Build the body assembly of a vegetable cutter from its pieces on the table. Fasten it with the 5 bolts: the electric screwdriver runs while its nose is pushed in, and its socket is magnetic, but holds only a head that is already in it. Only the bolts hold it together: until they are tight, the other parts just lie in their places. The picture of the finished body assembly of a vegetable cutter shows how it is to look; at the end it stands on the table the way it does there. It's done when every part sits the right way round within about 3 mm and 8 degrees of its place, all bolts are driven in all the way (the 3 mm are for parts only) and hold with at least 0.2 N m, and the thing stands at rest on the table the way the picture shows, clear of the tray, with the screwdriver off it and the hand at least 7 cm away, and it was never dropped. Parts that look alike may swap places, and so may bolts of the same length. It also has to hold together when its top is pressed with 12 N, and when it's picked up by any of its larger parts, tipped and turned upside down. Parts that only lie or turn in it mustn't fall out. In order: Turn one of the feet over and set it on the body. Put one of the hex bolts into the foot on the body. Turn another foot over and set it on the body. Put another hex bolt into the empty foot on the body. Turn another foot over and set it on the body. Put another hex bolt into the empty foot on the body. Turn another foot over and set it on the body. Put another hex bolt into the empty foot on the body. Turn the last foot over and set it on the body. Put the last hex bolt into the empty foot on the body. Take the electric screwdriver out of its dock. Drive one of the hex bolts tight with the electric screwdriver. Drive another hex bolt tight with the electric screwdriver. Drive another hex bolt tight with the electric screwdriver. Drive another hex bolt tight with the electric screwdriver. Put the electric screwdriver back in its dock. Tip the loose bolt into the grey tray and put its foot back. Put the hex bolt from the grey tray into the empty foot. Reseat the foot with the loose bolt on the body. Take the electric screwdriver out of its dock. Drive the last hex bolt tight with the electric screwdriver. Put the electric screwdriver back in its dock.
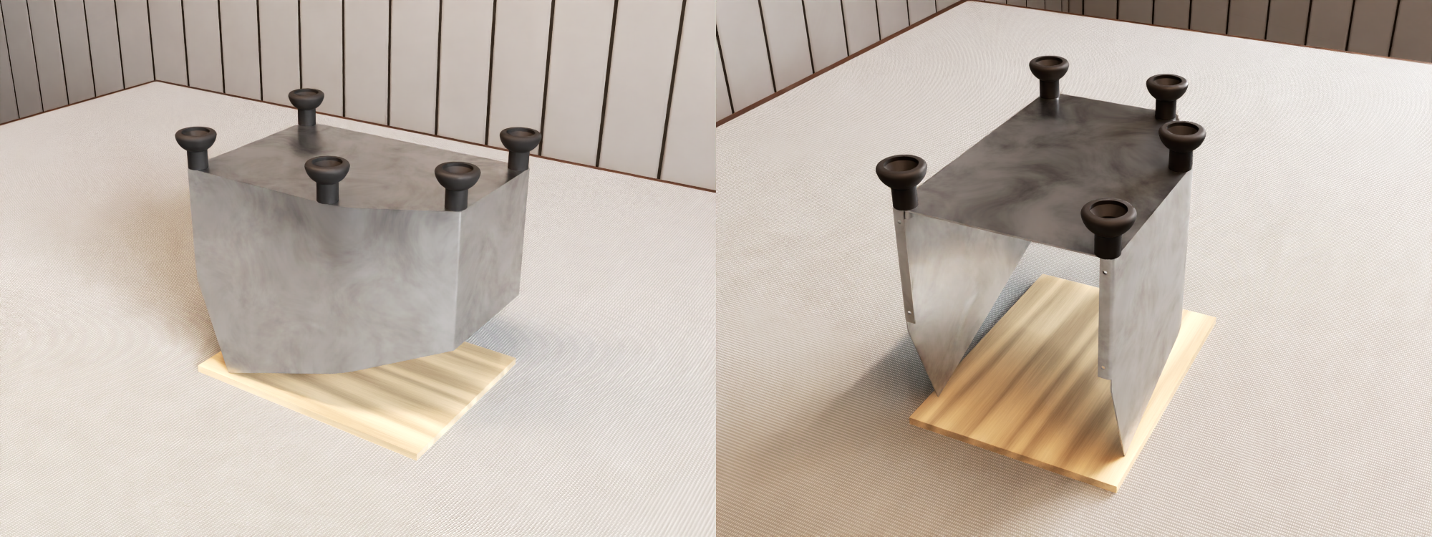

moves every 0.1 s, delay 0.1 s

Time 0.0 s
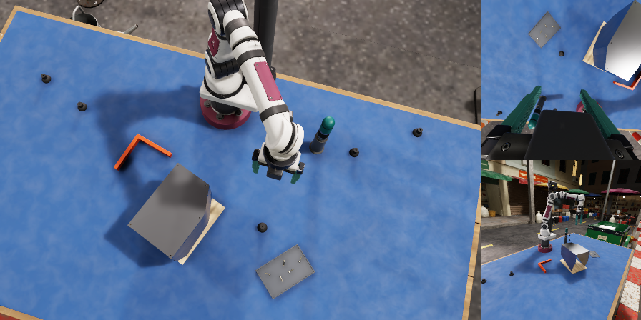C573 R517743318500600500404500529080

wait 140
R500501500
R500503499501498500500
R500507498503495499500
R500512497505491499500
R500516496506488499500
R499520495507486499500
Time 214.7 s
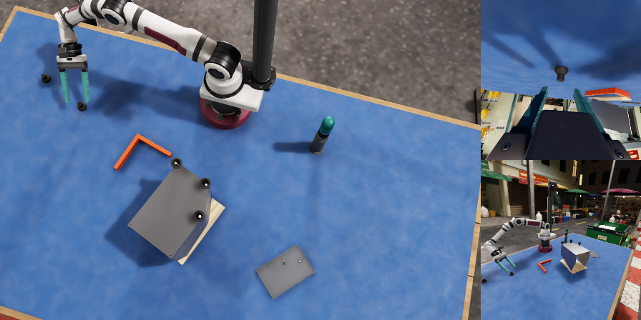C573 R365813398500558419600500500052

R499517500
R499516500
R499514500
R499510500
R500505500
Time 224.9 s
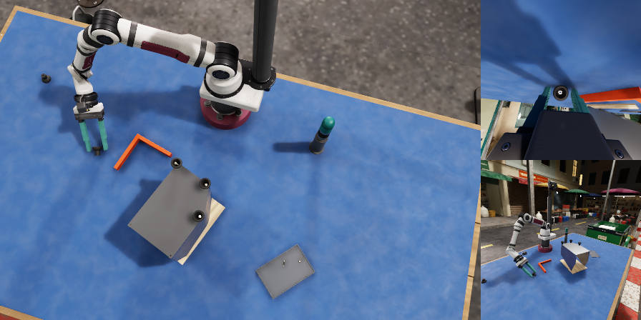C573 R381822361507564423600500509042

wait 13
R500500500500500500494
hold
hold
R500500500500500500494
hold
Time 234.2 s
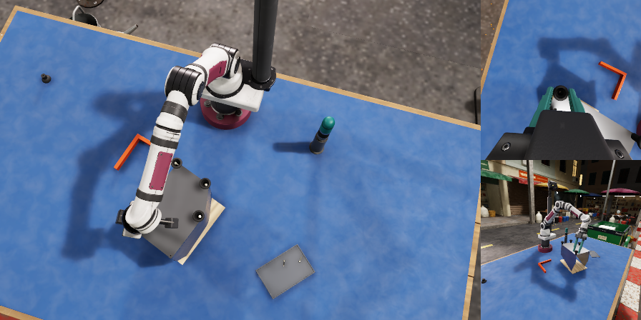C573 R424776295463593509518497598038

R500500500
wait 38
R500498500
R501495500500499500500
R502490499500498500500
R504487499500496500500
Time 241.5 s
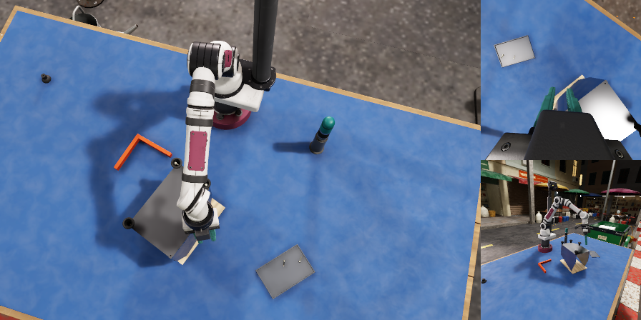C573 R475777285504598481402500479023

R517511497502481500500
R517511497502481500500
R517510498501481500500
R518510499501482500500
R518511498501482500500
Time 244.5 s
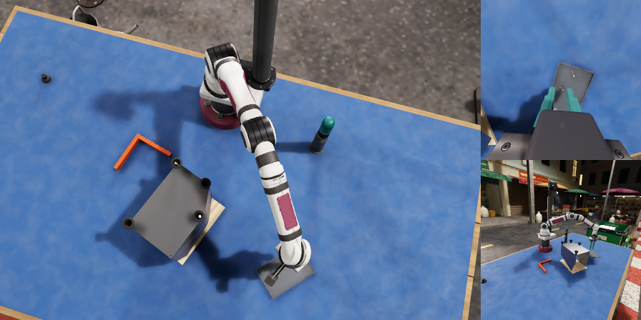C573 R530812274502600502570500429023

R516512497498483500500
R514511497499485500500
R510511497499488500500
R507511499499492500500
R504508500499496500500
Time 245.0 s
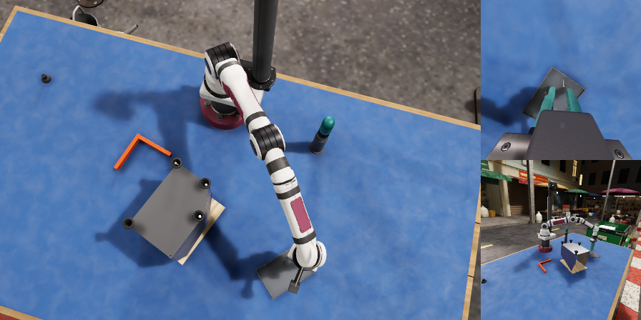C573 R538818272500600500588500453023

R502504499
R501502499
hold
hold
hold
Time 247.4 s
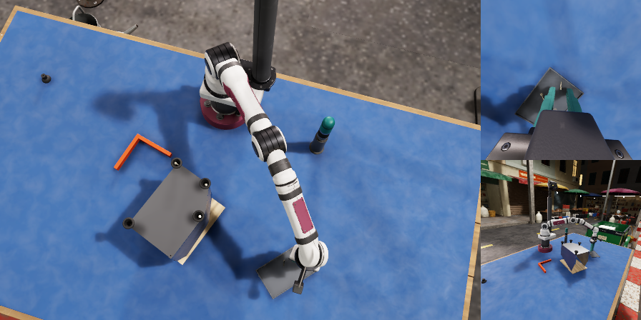C573 R539821272500600499590500456023

R499505499
R499506499
R500506499
R500505500
R500504500
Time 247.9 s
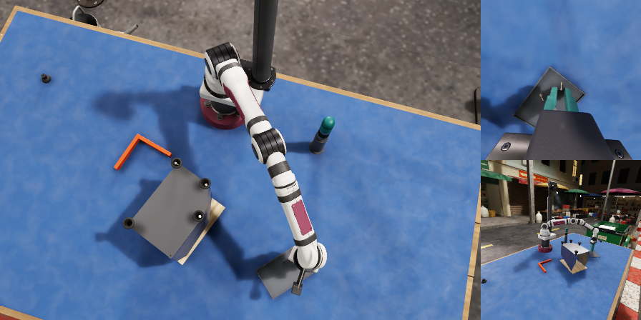C573 R538823271499600499590500456015

R500504500
hold
R500500500
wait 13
R500500500500500500496
hold
hold
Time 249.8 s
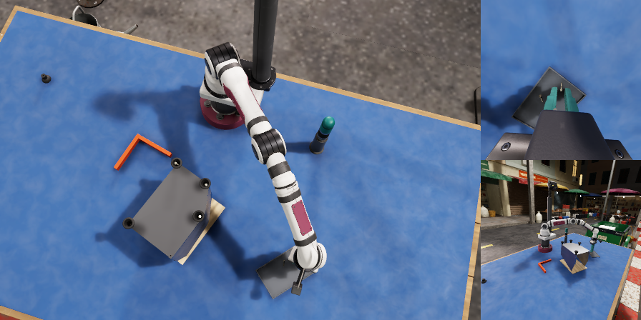C573 R538824271500600499590500456015

R500500500500500500506
R500500500500500500506
R500500500500500500506
R500500500500500500506
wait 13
R500498500
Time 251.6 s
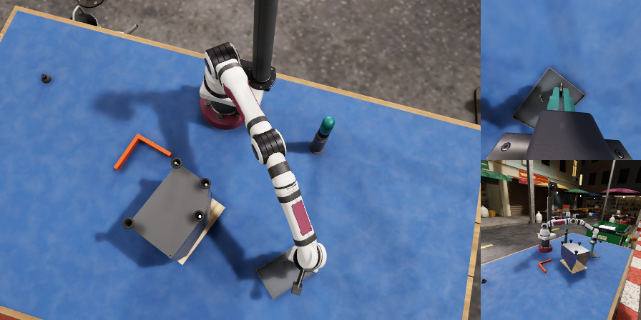C573 R538824271500600499590500456007

R499496500
R497491500499500500500
R493485500498501501500
R484480501496502503500
R474477502493504504500
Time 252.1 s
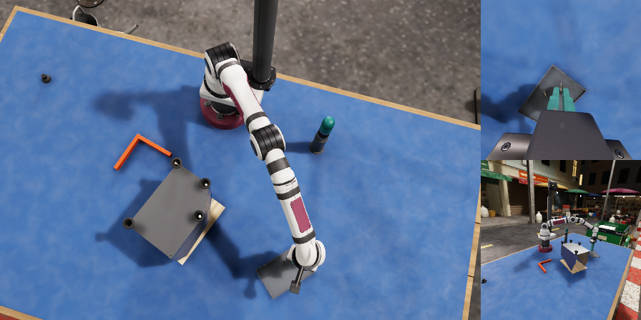C573 R536819271499600497589500455007

R466474502490505506500
R459472503489506507500
R455471504488506508500
R454470503487506509500
R453471503488507509500
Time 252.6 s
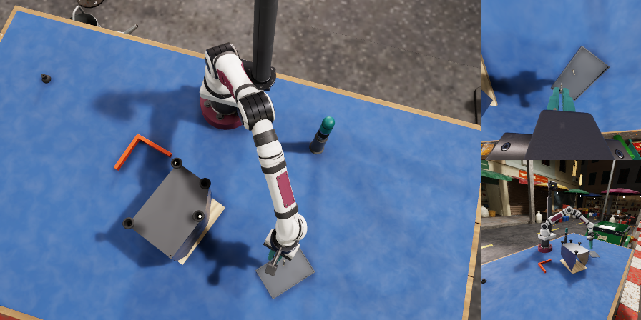C573 R516804273487596477585499447007

R452473504488507510500
R452473504488507510500
R452471503488507510500
R451470502488507511500
R450471503488507511500
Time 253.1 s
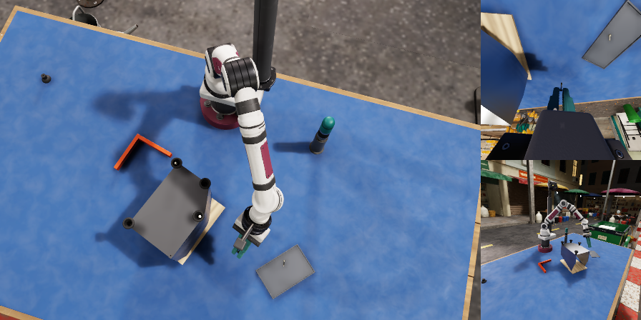C573 R491789276469586459578499438007

R450471504488507511500
R450471505488507511500
R450472505488508512500
R449475505488508513500
R448479504488508513500
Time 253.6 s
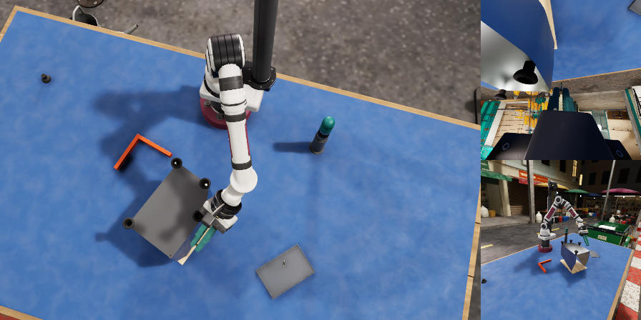C573 R464774279448567447570499429007

R447484503488508513500
R449489504489508514500
R451491506489507514500
R457493505490506512500
R466496503492506509500
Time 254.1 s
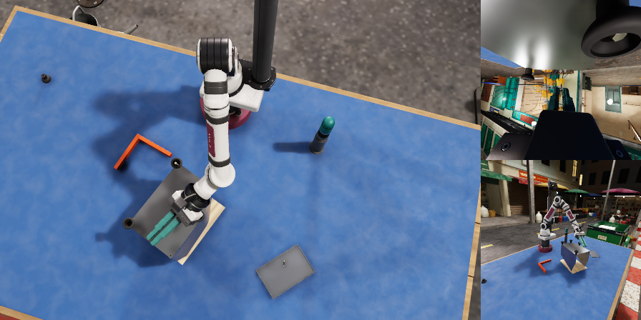C573 R438767282429542444561499421007

R476499502495504507500
R486500501497502505500
R494501501
R498501500
hold
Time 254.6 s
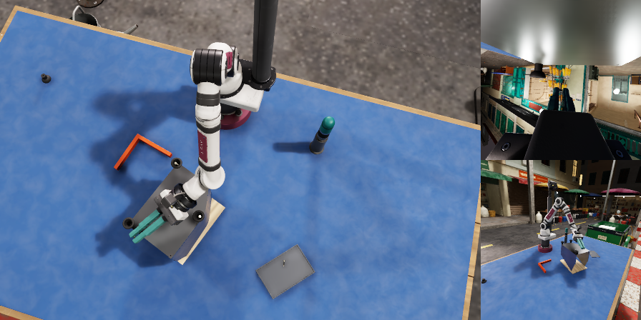C573 R429767283423532445557499418007

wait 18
R499500501
R497499504
R494499508
R490500513500501500500
R488500517
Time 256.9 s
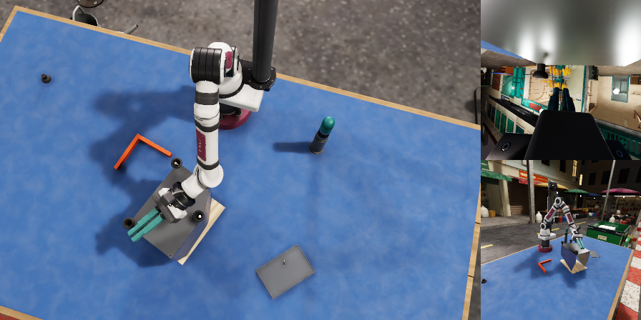C573 R428767285423532445558499418007

R488501518
R490504515
R493507509
R497508504
R499506501
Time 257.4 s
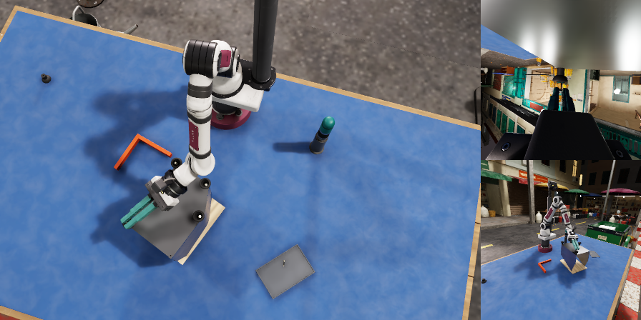C573 R422769293422532446557499418007

R500504500
R500502500
hold
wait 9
R500500500500500501500
R500500500501500502500
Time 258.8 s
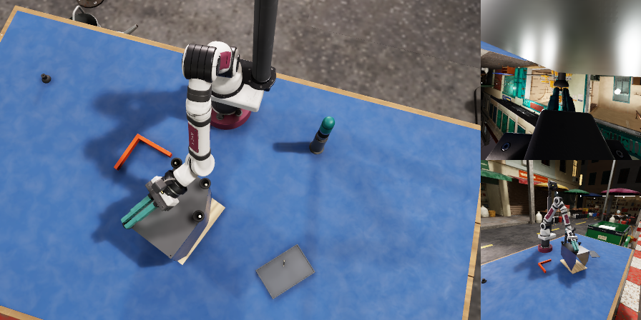C573 R422770293422532446557499418007

R500500500502500503500
R500500500
hold
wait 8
R500500500500500500515
R500500500500500500514
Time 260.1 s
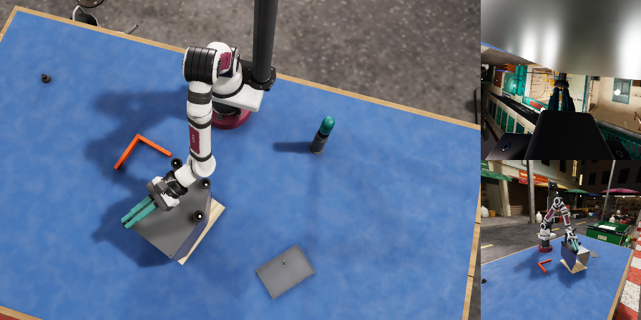C573 R422771293421531446557502418007

hold
hold
hold
hold
hold
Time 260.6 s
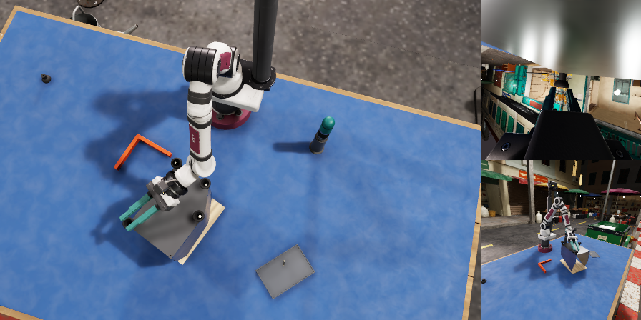C573 R422771293421531446557502418021

hold
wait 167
R500498500
R499496500
R497493502500501500500
R494490505500502499500
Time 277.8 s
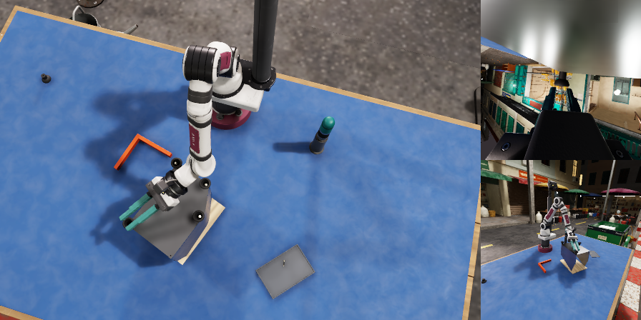C573 R422770293421531446557502418021

R486491511500505499500
R477494518501509499500
R470500526501512499500
R466506533501514498500
R466511538501515498500
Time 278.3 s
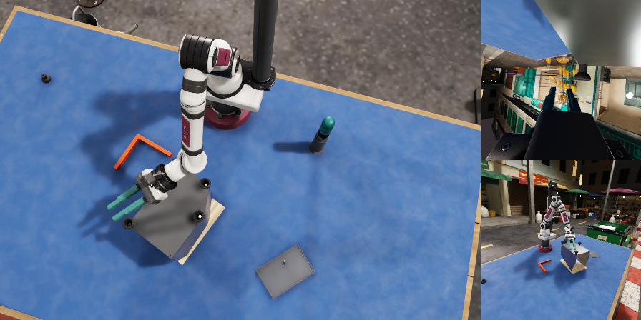C573 R413766301416533456547502412021

R468513541501516498532
R470514544500516497500
R473515546500516497500
R475515547501516498500
R477515548501516498500
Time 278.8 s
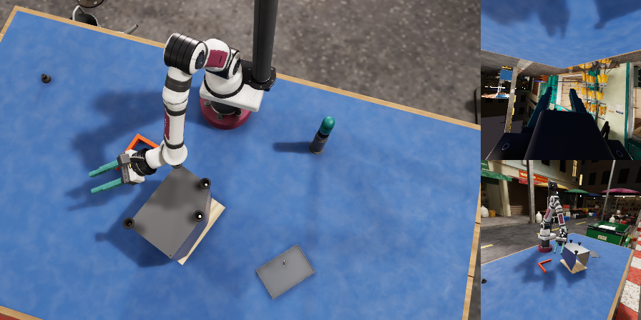C573 R396773323409537480521500402042

R477515549500516497500
R475515549500516497500
R472516547500516498500
R471516543500516498500
R470516542500516497500
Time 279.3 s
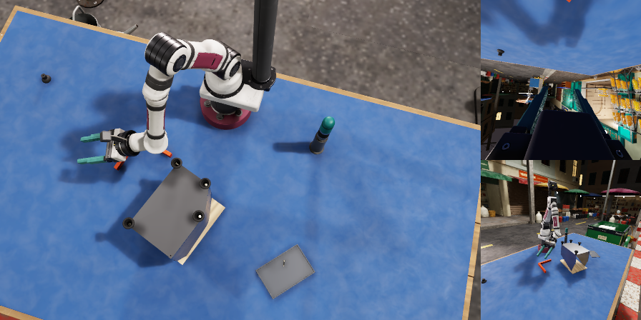C573 R383781349409542506494500400053

R470517543500516497500
R471517543500515497500
R471516542499515498500
R471515541499516498500
R472515541499515497500
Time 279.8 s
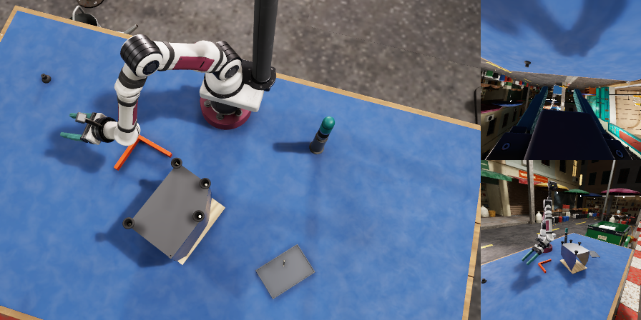C573 R367790372417547530466500406053

R473515542499515498500
R473515542499515498500
R472516543498515498500
R471517542498515498500
R471516541498515498500
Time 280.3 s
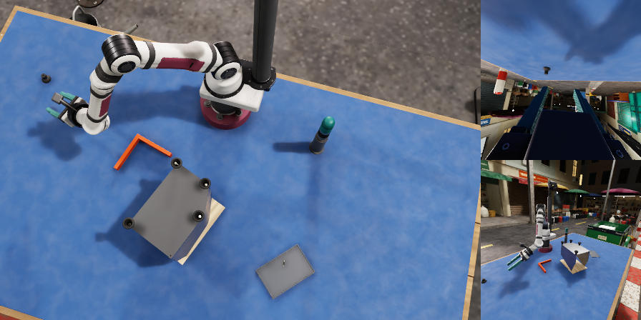C573 R352798394431552550441500419053

R471516541498515498500
R471516541498514499500
R471516541498514499500
R475514536498513499500
R479513530499511499500
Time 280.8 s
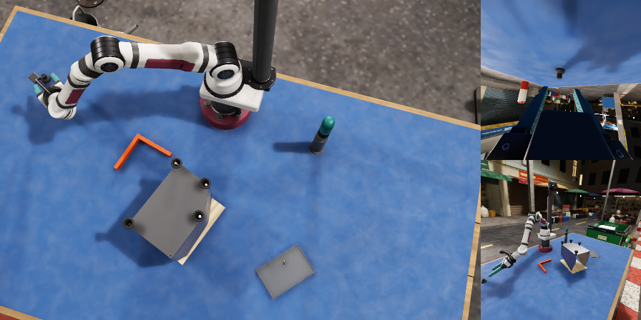C573 R336807417449556565421499438053

R485510522499507499500
R490506514499504500500
R495502506500502501500
R498501502
R500501501500500500500
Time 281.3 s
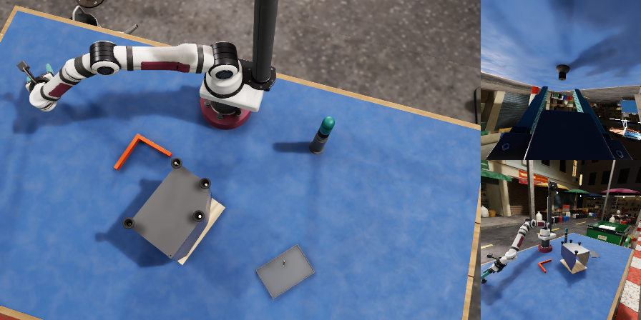C573 R329811428459558570414499449053

hold
R500500500
hold
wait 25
R500502500
R500505499
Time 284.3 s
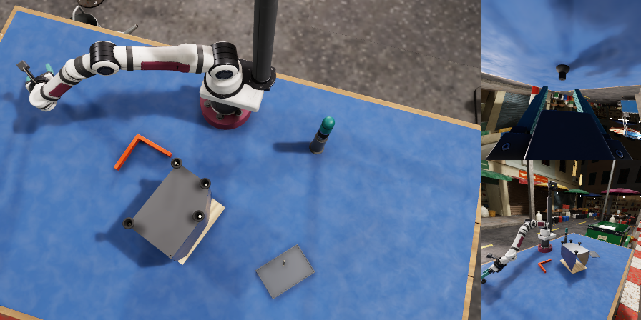C573 R329811428459558570414499449053

R500509499
R500513499
R500516499
R500517499
R500514499
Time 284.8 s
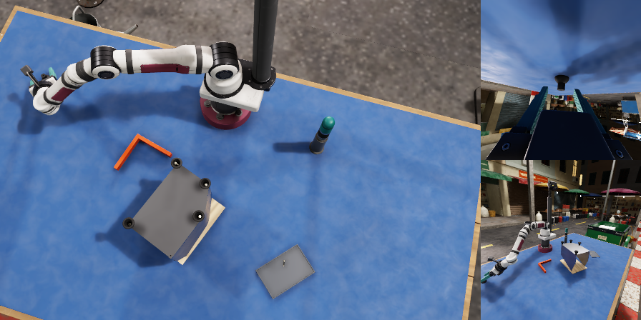C573 R329818427459558570414500450053

R500510499
R500507500
R500504500501500500494
hold
hold
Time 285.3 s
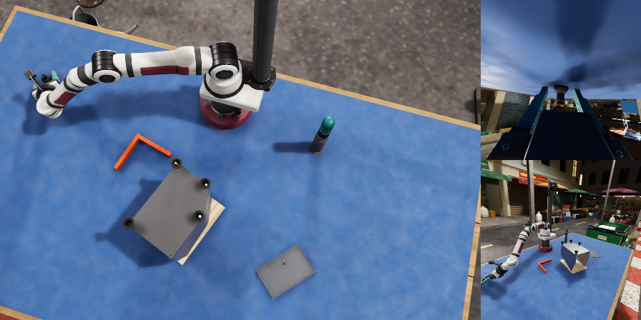C573 R329822427459558571414500450053

hold
R500500500500500500494
hold
R500500500500500500494
hold
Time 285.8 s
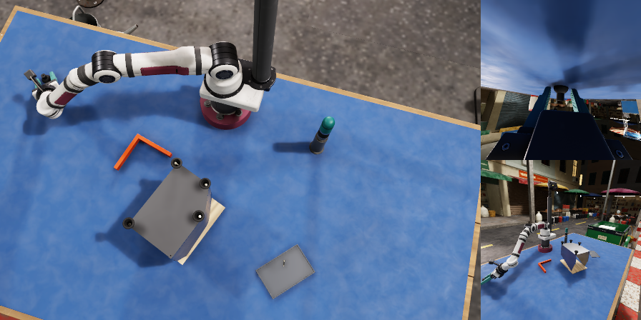C573 R329822427459558571414500450035

R500500500500500500494
hold
R500500500500500500494
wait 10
R500499500
R500497499499500500500
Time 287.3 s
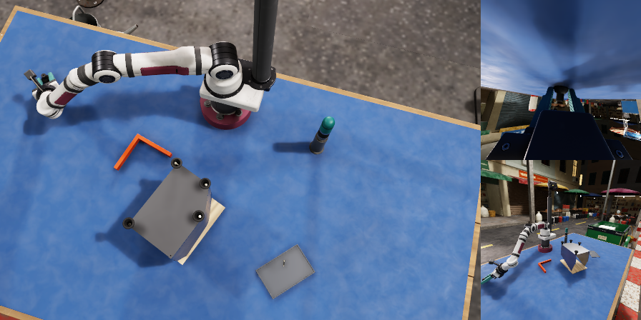C573 R329822427459558571414500450030

R501494497498500499500
R502491495496500497500
R505490490493501496500
R509490484490501494500
R511492479487501492500
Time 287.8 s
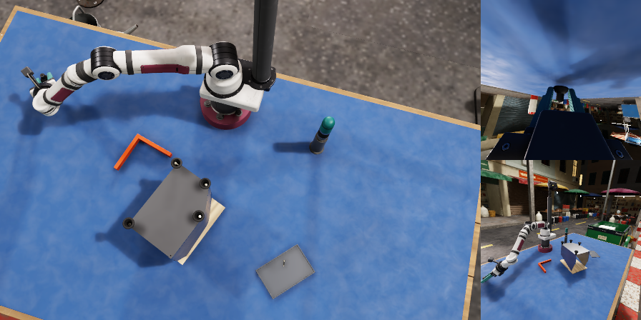C573 R330819425461563567414499450030

R512496477485502490500
R512498476483502490500
R513500476483502490500
R513501476483502490500
R513501475482502490500
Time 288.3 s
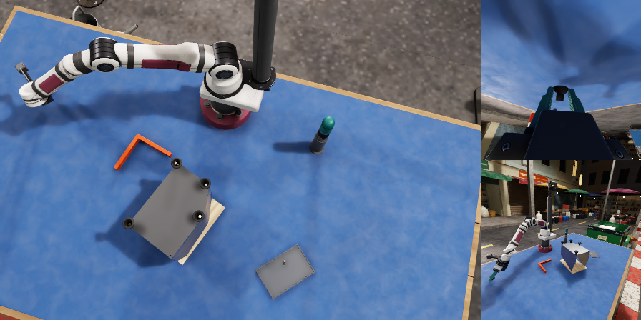C573 R336816413474584548412500452030

R513501475482502491500
R513502476483502491500
R513502476483502491500
R513502476482502491500
R513502476482502491500
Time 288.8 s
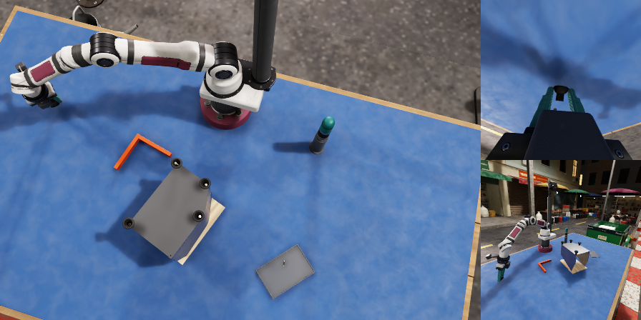C573 R343817400490597520410500456030

R513501475482501491500
R513501475482501491500
R513502475482502491500
R513502474482502491500
R513501473482502491500
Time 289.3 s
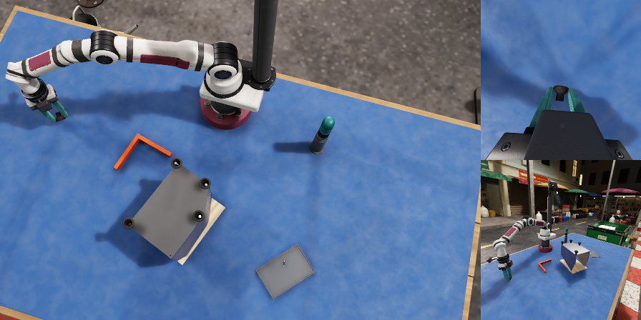C573 R349818387505599489409500458030

R513501474482502492500
R513501475482502492500
R514501475482502492500
R514500474482502492500
R514500474482502492500
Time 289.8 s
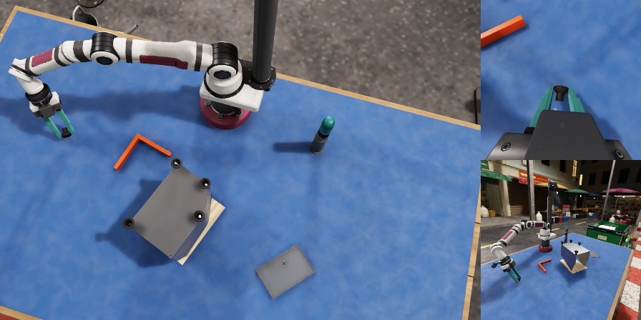C573 R356819373518589458408500462030

R513500475482502492500
R512501477483502493500
R511504480485501494500
R508506483487501495500
R505507489491501497500
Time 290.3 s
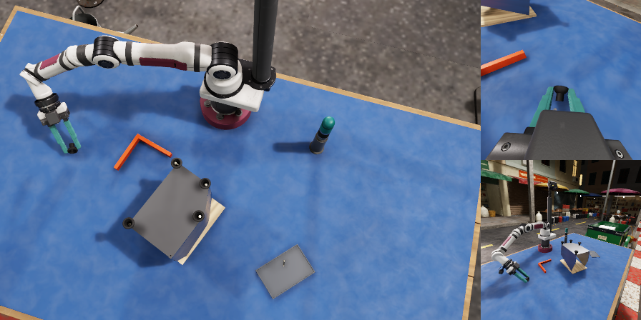C573 R363820360526569433407500464030

R503506494
R502505497498500499500
R501503499499500499515
R500502500500500500512
hold
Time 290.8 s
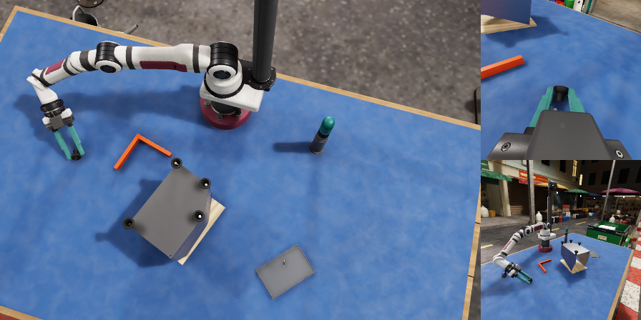C573 R364823356528562427406500465030

R500500500
hold
hold
hold
hold
